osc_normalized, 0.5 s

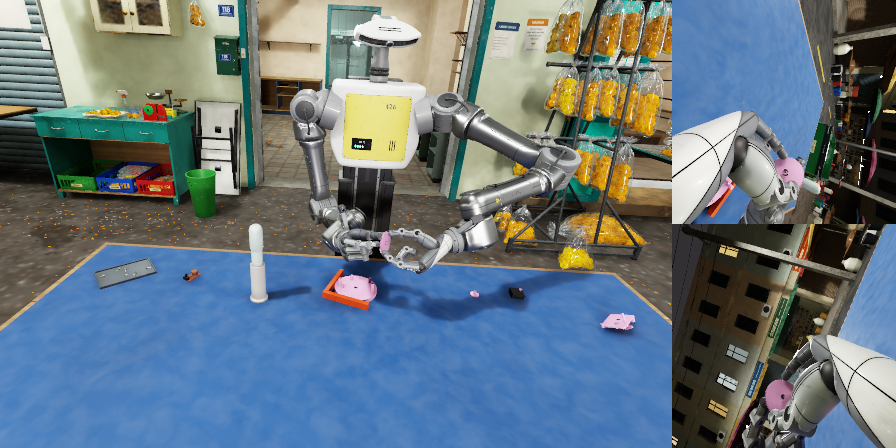R 592 -9 215, 48 80 36, 85 -53 6, 29, tips 13 19 133, 16 83 136, 7 47 80, -11 44 71. L 608 15 213, -15 -96 23, -63 28 73, 22, tips 14 -25 134, 17 -77 135, 7 -48 69, -11 -46 62. Base. Camera 1386 -119 628, -90 0 -43, -2 100 5

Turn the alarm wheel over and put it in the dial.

[0.000, 0.000, 0.000, 0.000, 0.000, 0.000, 0.50, 0.007, 0.028, 0.006, 0.001, 0.006, -0.004, 0.000, 0.000, 0.000, 0.000, 0.000, 0.000, 0.000, 0.000, 0.000, 0.000, 0.000, 0.000, 0.87, 0.000, 0.000, 0.000, 0.000, 0.000, 0.000, 0.000, 0.000, 0.000, 0.000, 0.000, 0.000, 0.000, 0.000, 0.000]
